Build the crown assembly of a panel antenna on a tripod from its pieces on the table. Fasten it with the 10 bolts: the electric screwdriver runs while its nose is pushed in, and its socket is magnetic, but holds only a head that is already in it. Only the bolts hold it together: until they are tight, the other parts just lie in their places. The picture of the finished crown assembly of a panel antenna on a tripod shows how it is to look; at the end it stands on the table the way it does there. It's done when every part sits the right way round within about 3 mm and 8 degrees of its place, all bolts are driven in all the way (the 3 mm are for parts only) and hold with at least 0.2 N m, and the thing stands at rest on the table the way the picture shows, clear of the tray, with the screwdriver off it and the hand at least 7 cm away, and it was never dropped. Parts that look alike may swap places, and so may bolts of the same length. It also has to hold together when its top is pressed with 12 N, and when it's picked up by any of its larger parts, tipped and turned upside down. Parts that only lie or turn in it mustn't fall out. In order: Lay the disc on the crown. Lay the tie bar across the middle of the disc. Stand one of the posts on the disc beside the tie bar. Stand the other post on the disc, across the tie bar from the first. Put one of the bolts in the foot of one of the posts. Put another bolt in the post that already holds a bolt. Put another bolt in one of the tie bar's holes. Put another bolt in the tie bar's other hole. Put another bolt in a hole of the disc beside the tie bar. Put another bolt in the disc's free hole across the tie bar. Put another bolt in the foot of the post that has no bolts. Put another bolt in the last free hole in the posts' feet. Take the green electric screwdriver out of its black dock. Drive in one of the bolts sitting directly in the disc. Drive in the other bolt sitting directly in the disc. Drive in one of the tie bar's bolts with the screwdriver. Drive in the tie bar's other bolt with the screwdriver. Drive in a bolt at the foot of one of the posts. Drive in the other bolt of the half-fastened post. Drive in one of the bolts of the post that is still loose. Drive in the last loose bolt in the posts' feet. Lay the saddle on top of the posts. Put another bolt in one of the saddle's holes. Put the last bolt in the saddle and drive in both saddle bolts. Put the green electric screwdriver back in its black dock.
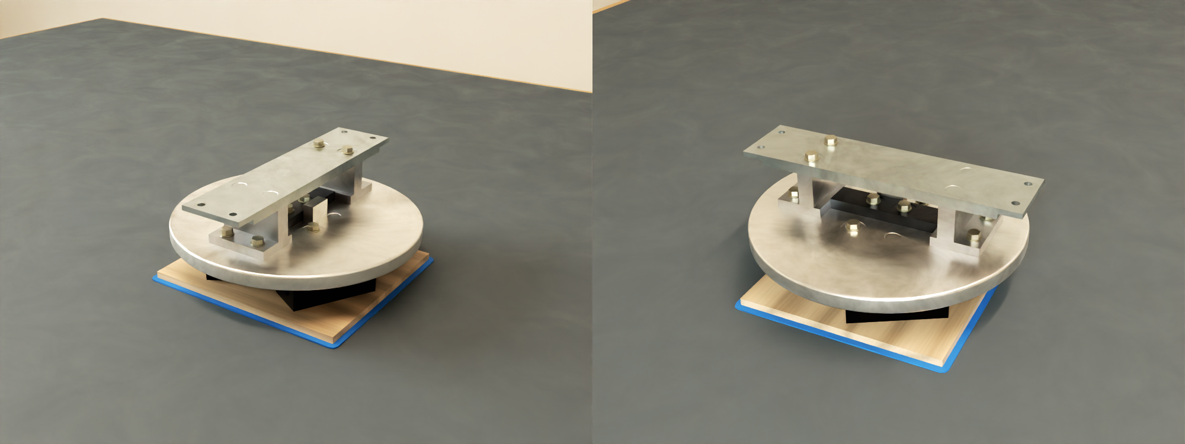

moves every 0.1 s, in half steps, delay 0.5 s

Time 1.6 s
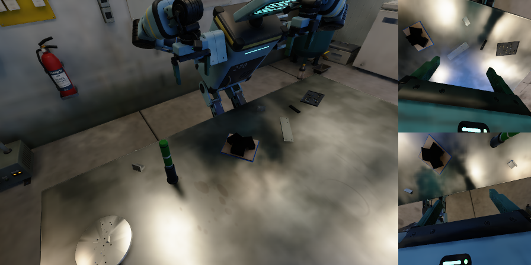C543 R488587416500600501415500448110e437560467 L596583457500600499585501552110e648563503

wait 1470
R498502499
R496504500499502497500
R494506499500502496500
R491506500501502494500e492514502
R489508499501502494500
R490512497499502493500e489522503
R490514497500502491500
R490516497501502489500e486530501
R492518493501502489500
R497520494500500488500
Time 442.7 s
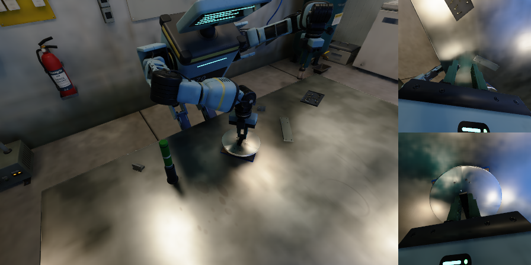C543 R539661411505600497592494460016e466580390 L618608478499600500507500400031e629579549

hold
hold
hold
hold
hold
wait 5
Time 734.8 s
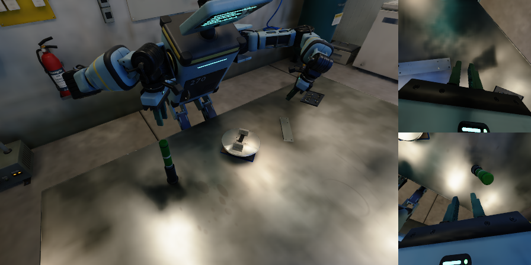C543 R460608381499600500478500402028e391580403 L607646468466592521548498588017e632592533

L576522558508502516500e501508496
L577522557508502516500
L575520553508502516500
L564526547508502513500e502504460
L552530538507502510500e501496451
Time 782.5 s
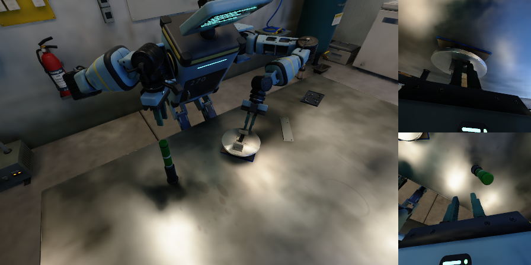C543 R460608381499600500478500402028e391581403 L546658420471581450591508460012e622594492

L574490524512438521500
L580494526512432524500
L580494526510430527500
L580494526507430528500
L580496526505432526500e513504564
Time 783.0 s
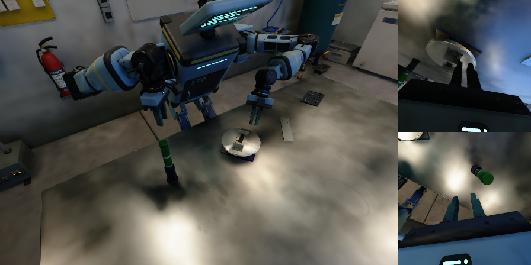C543 R460608381499600500478500402028e391581403 L554651423476582448597518484012e625592499

L578498530504432525500
L578498532501432526505
L574500537499430529500
L569502541497432528497
L567504544494432528500
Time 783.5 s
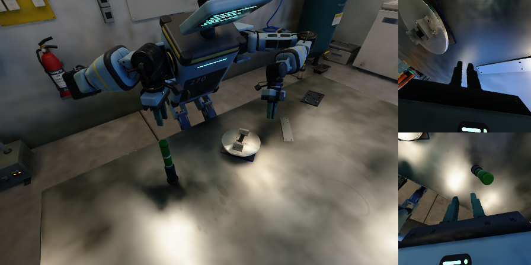C543 R460608381499600500478500402028e391580403 L576649430491583445579540546012e631595517

L567504547493432527500e494502572
L569504551490430527500
L569504548487432528500
L568506550486432529500
L564506552484434528500
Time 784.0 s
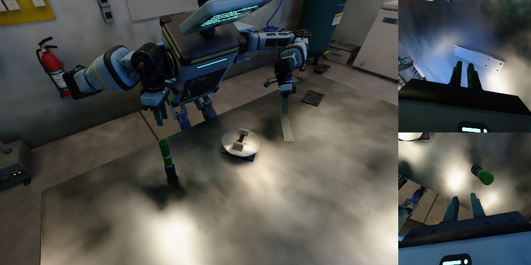C543 R460608381499600500478500402028e391580403 L596649440506582443523554581014e633597535

L561508555481434529500
L559508561479434529500
L557510564477434528500
L553512566476436529500e464496570
L552512568474438528500
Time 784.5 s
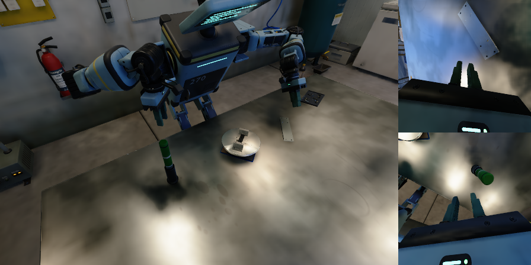C543 R460608381499600500478500402028e391580403 L615650454521579443456560567014e629598556

L554510569470436528500e457496565
Re499494502 L554510569468438526500
L554512572468440526500e453498557
L548516563471448523500
L541524550475456521500
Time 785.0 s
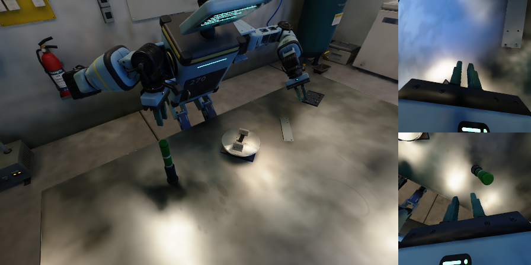C543 R460608381499600500478500402028e391580403 L631653471535575444414550514014e621596575

L530524534481468516500
L518526523488480509500
L509522514495490504500
L502516504497496500500
L500510500
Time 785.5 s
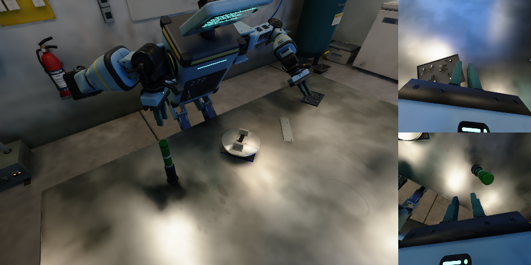C543 R460608381499600500478500402028e391581403 L645657489548569446414524455014e610596591

hold
hold
hold
hold
hold
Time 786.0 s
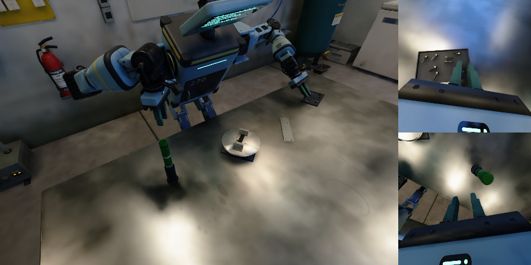C543 R460608381499600500478500402028e391581403 L648662493551568447420514441014e607597593

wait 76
L500506500
L502514501
L502522501
L502524501
L500518500
L500512500
L500508500
hold
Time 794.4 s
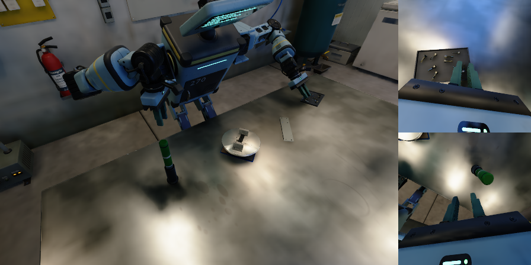C543 R460608381499600500478500402028e391581403 L648664493551568447420514442014e608597593

hold
L500500500500500500486
hold
hold
hold
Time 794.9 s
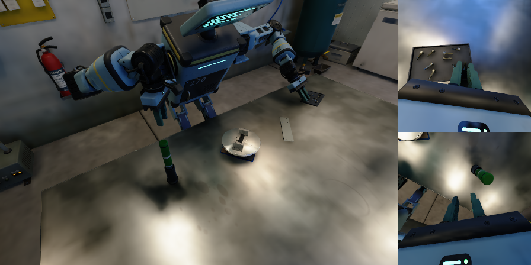C543 R460608381499600500478500402028e391581403 L648668493551568447420514442014e609598592

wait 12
L500498500
L500492500
L498484499
L494476495504504498500
L488468486508512496500
L479464472513524489500
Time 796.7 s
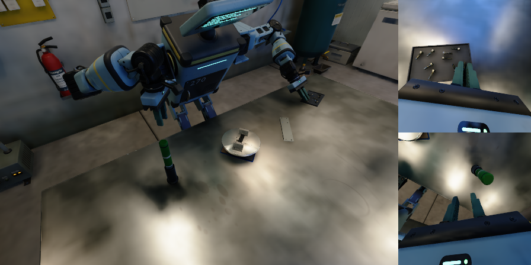C543 R460608381499600500478500402028e391581403 L648668493551568447420514442008e609598592

L468464459520534483500
L456470445527544477500
L446476435532554474500
L444480431533560472500
L442480430531562471500
